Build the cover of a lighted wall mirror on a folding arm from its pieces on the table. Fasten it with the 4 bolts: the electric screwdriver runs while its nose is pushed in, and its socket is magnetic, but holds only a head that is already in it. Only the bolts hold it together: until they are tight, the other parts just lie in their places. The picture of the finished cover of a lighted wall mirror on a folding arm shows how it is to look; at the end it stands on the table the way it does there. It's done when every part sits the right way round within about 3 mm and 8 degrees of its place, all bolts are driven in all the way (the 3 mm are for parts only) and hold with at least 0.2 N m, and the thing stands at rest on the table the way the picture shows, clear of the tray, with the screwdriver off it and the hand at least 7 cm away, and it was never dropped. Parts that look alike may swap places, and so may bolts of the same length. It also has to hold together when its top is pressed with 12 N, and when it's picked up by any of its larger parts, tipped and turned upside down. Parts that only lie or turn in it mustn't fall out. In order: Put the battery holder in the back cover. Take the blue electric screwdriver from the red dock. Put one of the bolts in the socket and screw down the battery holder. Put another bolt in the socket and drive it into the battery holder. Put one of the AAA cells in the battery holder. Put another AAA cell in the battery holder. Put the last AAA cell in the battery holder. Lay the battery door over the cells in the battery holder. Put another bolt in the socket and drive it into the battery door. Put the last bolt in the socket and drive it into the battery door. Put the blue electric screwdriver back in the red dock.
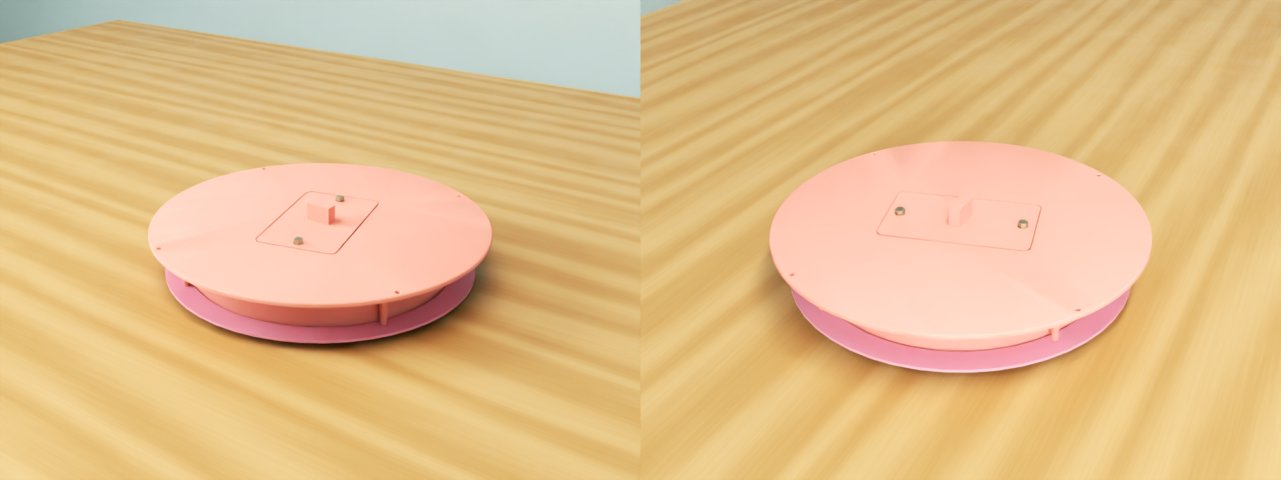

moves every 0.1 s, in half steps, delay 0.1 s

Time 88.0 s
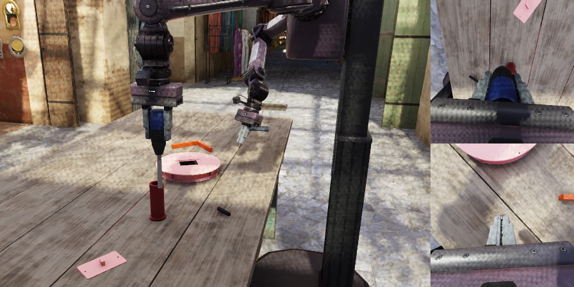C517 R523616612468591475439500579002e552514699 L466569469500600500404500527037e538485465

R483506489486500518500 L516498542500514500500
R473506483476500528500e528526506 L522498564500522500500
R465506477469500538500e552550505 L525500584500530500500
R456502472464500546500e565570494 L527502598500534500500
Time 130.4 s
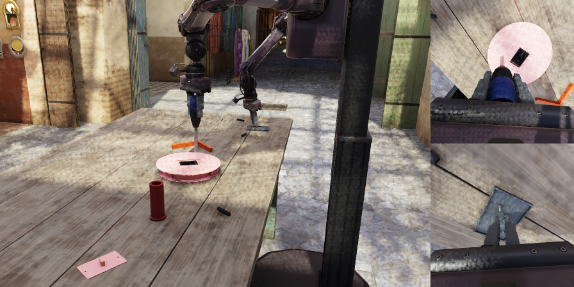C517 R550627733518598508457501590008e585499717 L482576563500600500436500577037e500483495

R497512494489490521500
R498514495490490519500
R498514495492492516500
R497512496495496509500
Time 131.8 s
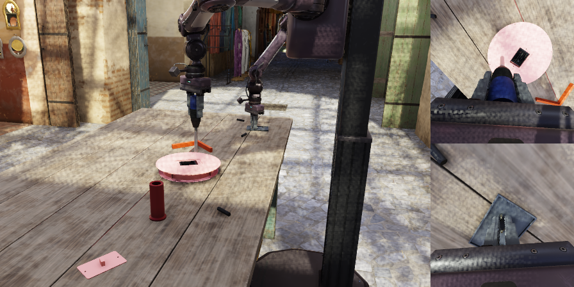C517 R549632732501600499450501587008e589500717 L482576563500600500436500577037e500483495

R504500497500500500497
hold
hold
hold
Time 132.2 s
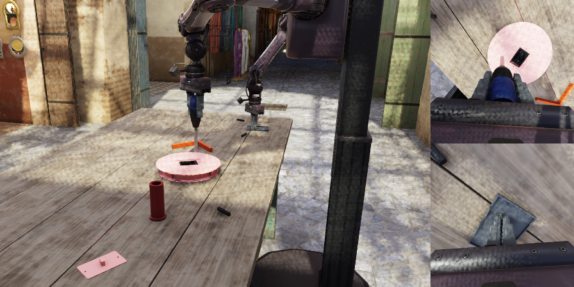C517 R549632732501600500450501587002e589500717 L482576563500600500436500577037e500483495

R504500497500500500504
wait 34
L504498500500502500500
R501496498 L510498507500508500500
R501490498 L515498519500516500500
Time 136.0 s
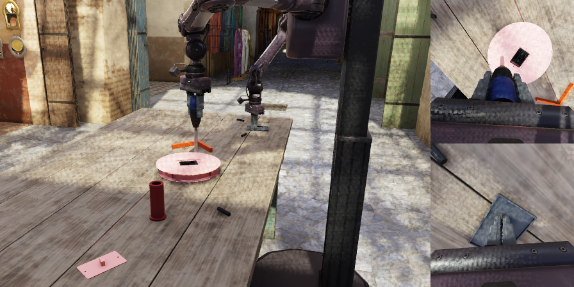C517 R549632732501600500450501587002e590500717 L483576563501600500437500578037e500483496

R500484496 L524498536500530500500
R499480488 L533498549500542500500e475494546
R495478470499500502500e507484504 L539498562502552501500
R491478450497500505500 L542498570502560501500
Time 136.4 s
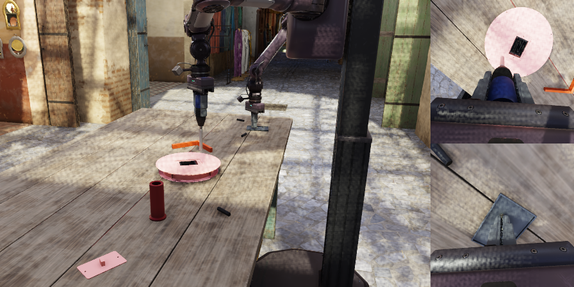C517 R549629730501600499450501587002e592497718 L488577572500600500459501591037e495482505

R487480432496498507500 L543500573500562500500
R485488413494496506500 L542504570500560500500
R480488401494498508500 L539500564502554501500
R480488397495498509500 L533498554502546501500
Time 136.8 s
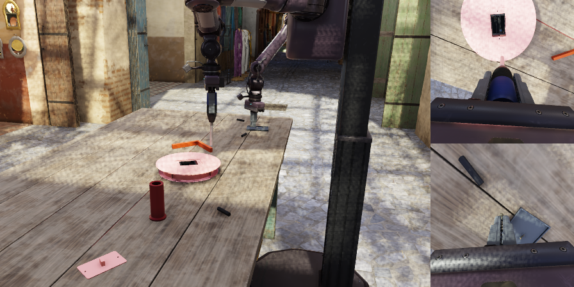C517 R545626714496600496449501586002e594496718 L498577588500600500504500600037e490482522

R481488395495496509500 L524498536500532500500
R478488393494496511500 L515498519500520500500
R480490394493496510500 L508496506
R480492394494496508500e468514496
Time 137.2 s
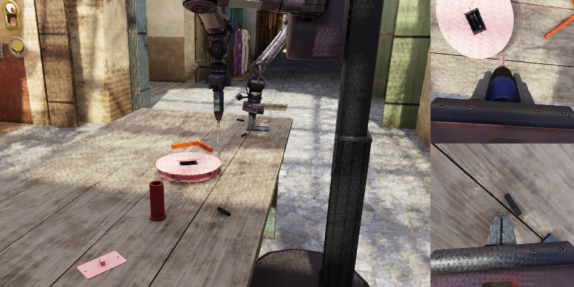C517 R540624691489599492446501584002e593497718 L502578595500600500526500597037e489482528

R480490397494498508500
R480488397494498511500
R482490398494496511500 L501498498
R480488398494496508500
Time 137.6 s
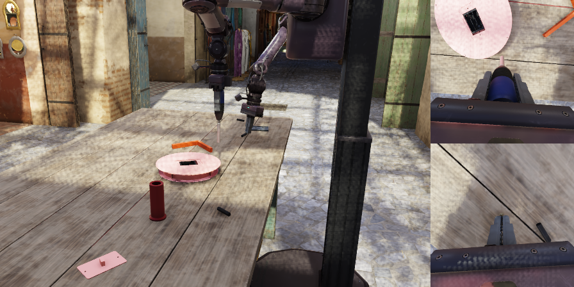C517 R535622668483598487444501583002e586502717 L502578595500600500526500597037e489482528

R480488397494498508500
R483490396494498508500e448530479
R481490395494496508500
R477488395494496511500
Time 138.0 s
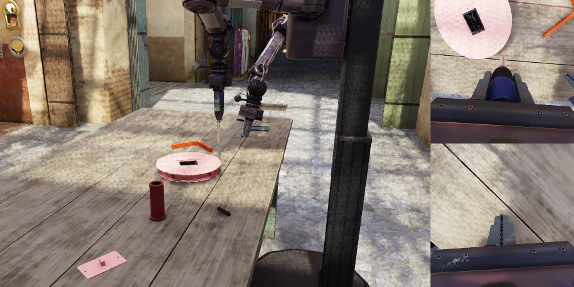C517 R530620646477596482443501582002e575508713 L502578596500600500526500597037e489482529

R479490396494496511500
R479490400493498510500
R476492405489498512500
R473494411485498519500e468530467
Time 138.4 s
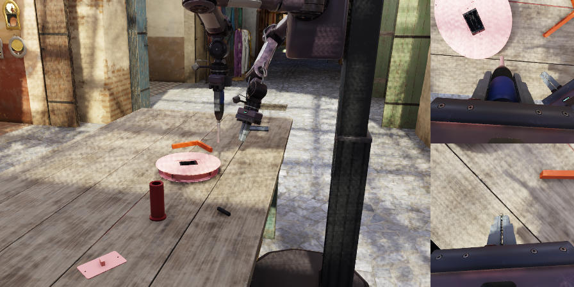C517 R524618624471593477441501580002e565517705 L502578595500600500526500597037e489482529

R466496423478498529500
R461498436471498537500
R457500452467500544500
R456502463462500550500
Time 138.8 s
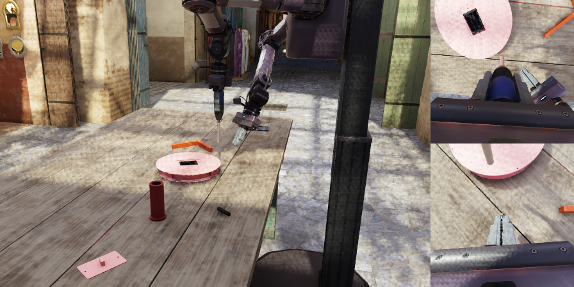C517 R516617608451578461439502579002e564524700 L502578595500600500526500597037e489482529

R456500467460500553500
R458498468463500553500
R463496471466500547500
R471496478470500539500
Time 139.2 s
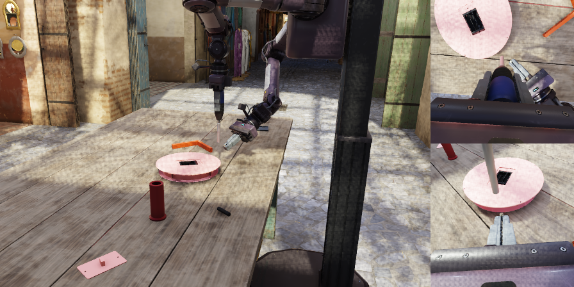C517 R506617600428542444439501579002e567538689 L502578595500600500526500597037e489482529

R481498485480500528500
R490498490488500518500
hold
R501498498
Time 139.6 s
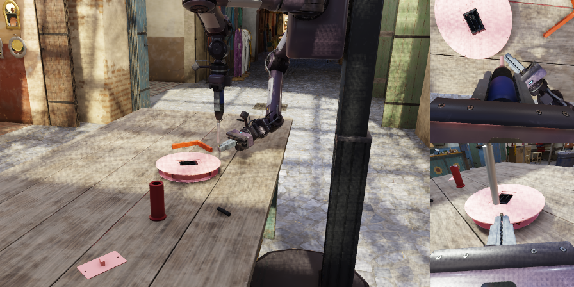C517 R502617597423520440439500579002e569544682 L502578595500600500526500597037e489482529

hold
hold
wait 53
L504500502
L504504505
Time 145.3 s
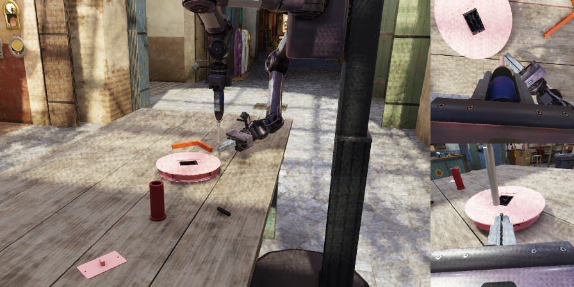C517 R502617597423520440439500579002e569544682 L502578595500600500526500597037e489482529

L502506508
L502506508
L503506506
L504506502
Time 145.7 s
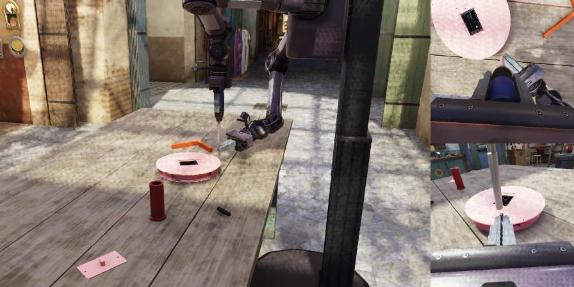C517 R502617597423520440439500579002e569544682 L502580597500600500526500597037e488483531

L502504501
hold
L501498498
hold
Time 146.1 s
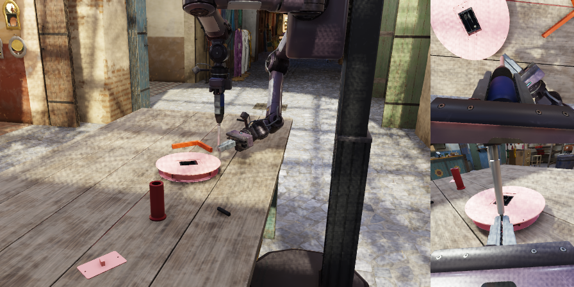C517 R502617597423520440439500579002e569544682 L502581597500600500526500597037e488484531

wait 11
L503498499
L503502499
L503504499500504500500
L503502499500508500500
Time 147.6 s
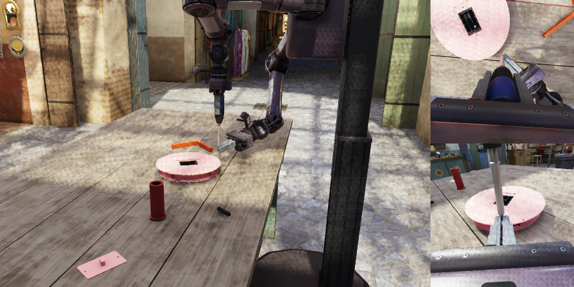C517 R502617597423520440439500579002e569544682 L502582598500600500527500596037e488484531

L504500497499516502500
L504498497499528502500
L503498499500534500500
L504498502500536500500
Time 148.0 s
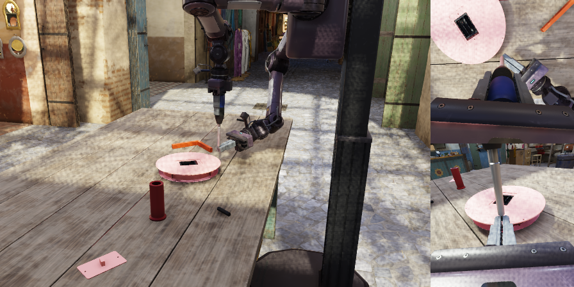C517 R502617597423520440439500579002e569544682 L502582597499600500544500590037e488483532

L503498504500536500500
L501498503500536500500
L500500500500534500500
L500498496502530501500
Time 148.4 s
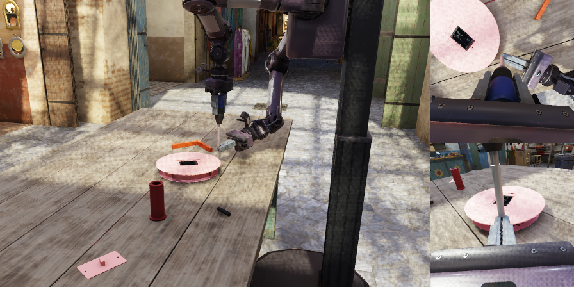C517 R502617597423520440439500579001e569544682 L502582598499600499567501574037e488482533

L500496496502518501500
L502496496500494500500
L504498497500476500500
L504500500500468500500
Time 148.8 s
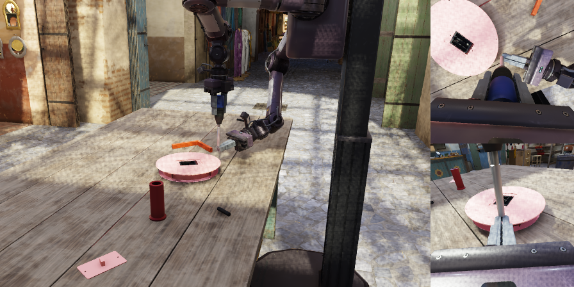C517 R502617597423520440439500579001e569544682 L502582597500600500566500575037e488482532

L504500502500464500500
L502498501500464500500
L500498500500464500500
L501498498500464500500
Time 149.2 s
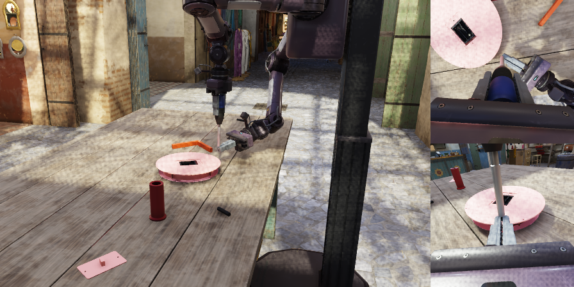C517 R502617597423520440439500579001e569544682 L502582598500600500544500590037e488484532

L501498498500464500500
L502498496499464502500
L504500497499464502500
L504498497500464500500
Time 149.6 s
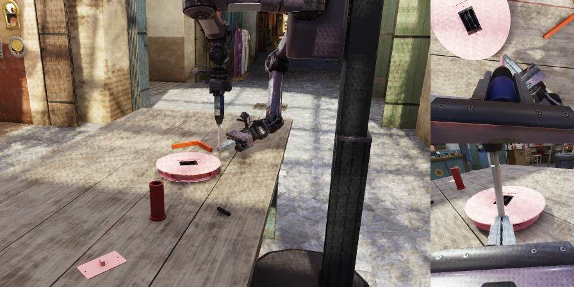C517 R502617597423520440439500579002e569544682 L502582597500600500517500599037e488486531

L503498499500464500500
L503498499500464500500
L502500501500464500500
L500498500500464500500
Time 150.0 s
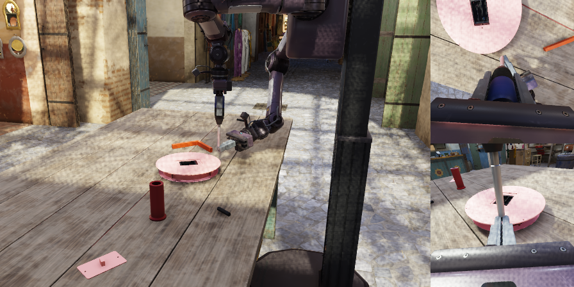C517 R502617597423520440439500579001e569544682 L502582598500600500489500599037e489489530

L501498498500464500500
L504498497500466500500
L504498497500480500500
L503498499500504500500
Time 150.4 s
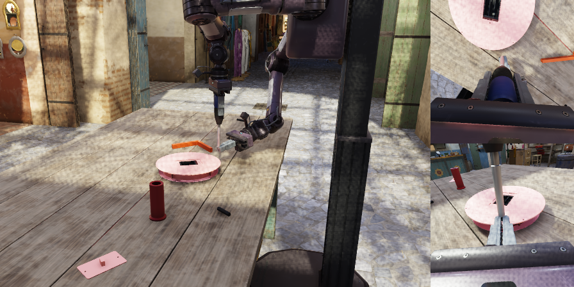C517 R502617597423520440439500579001e569544682 L502582597500600500467500594037e489490530

L503498499500516500500
hold
L503498499500504500500
hold
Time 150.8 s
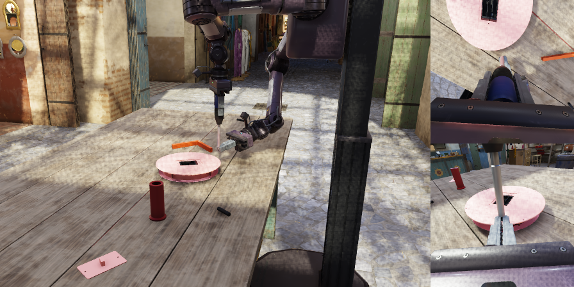C517 R502617597423520440439500579002e569544682 L502582598500600500474500597037e489490530

hold
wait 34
R500498500499500502514
R500498500499500502508
hold
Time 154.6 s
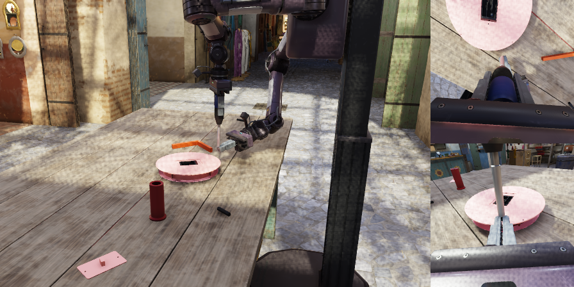C517 R502617597423520440439500579002e569544681 L502582598500600500474500597037e489490530

R503498499
hold
R505498503 L501494498e500492504
R507498504501500498500 L499492497e498482504
